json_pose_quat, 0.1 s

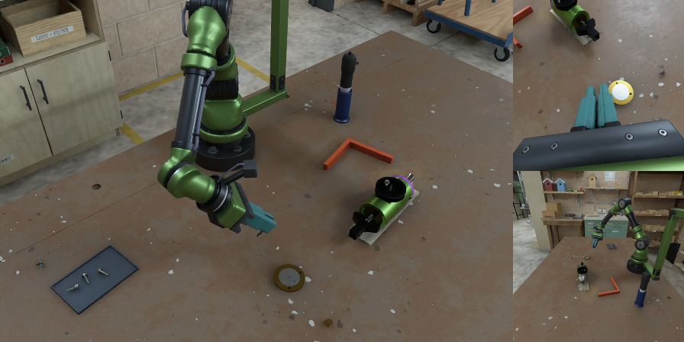R 357 -162 125, 32 64 -70, 92 -39 6, 7. Camera 884 -635 871, -58 49 -65, 65 76 0
{"arm": {"position": [0.357, -0.162, 0.125], "rotation": [0.191, -0.762, -0.519, -0.337], "gripper": 0.007}}

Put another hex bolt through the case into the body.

{"arm": {"position": [0.379, -0.110, 0.130], "rotation": [0.216, -0.748, -0.489, -0.393], "gripper": 0.000}}
